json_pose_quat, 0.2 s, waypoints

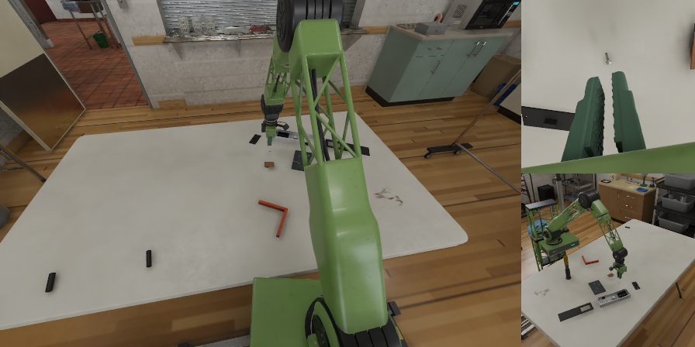R 861 178 53, 0 1 -100, -100 -6 0, 11. Base. Head 2 48. Camera 19 197 747, 67 2 -74, 3 -100 0
{"arm": {"position": [0.861, 0.178, 0.053], "rotation": [0.005, -0.730, 0.684, 0.002], "gripper": 0.011}, "base": [0.000, 0.000, 0.000], "head": [0.034, 0.836]}

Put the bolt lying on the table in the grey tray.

{"arm": {"position": [0.860, 0.177, 0.023]}}
